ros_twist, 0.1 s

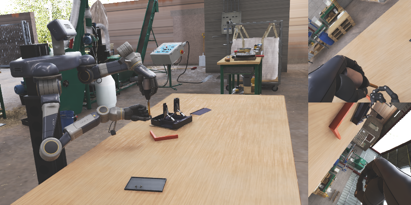R 540 -77 159, 96 -26 -11, 26 97 0, 0, tips 17 41 106, 19 53 108, 7 44 67, -10 41 60, -22 41 54. L 534 -75 290, -1 1 -100, -99 15 1, 27, tips 14 -24 124, 24 -66 125, 6 -66 125, -10 -43 56, -22 -42 51. Base. Camera 914 -1442 580, -24 94 -23, 97 23 -6

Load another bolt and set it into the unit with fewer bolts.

right_twist: {linear: {x: 0.000, y: 0.000, z: 0.000}, angular: {x: 0.00, y: 0.00, z: 0.00}}
right_gripper: {position: 0.000}
right_thumb: {thumb_x: 0.000, thumb_y: 0.000, thumb_z: 0.000}
right_index: {index_x: 0.010, index_y: -0.008, index_z: -0.013}
right_middle: {middle_x: 0.000, middle_y: 0.000, middle_z: 0.000}
right_ring: {ring_x: 0.000, ring_y: 0.000, ring_z: 0.000}
right_little: {little_x: 0.000, little_y: 0.000, little_z: 0.000}
left_twist: {linear: {x: 0.000, y: 0.000, z: 0.000}, angular: {x: 0.00, y: 0.00, z: 0.00}}
left_gripper: {position: 0.013}
left_thumb: {thumb_x: 0.000, thumb_y: 0.000, thumb_z: 0.000}
left_index: {index_x: 0.000, index_y: 0.000, index_z: 0.000}
left_middle: {middle_x: 0.000, middle_y: 0.000, middle_z: 0.000}
left_ring: {ring_x: 0.000, ring_y: 0.000, ring_z: 0.000}
left_little: {little_x: 0.000, little_y: 0.000, little_z: 0.000}
cmd_vel: {linear: {x: 0.000, y: 0.000}, angular: {z: 0.00}}
